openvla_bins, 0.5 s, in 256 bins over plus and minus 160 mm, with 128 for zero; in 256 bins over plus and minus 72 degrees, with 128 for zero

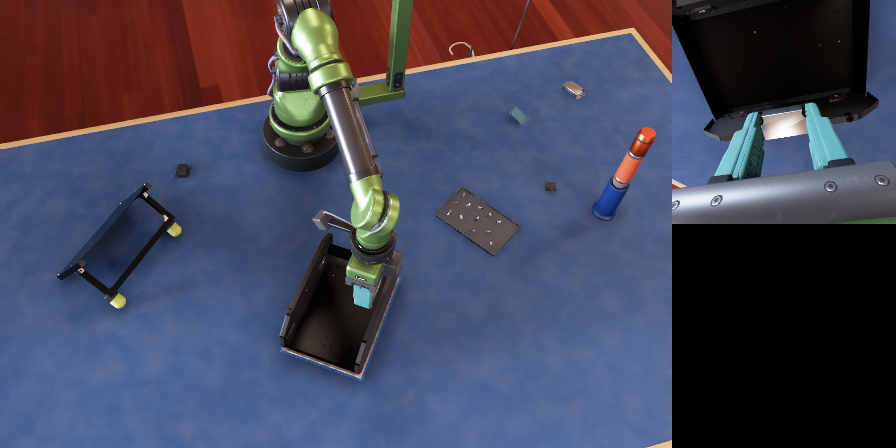R 54 106 1095, 0 57 82, 37 -76 53, 43. Camera 1086, 0 -57 -82

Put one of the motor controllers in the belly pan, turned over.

128 156 168 128 128 128 100
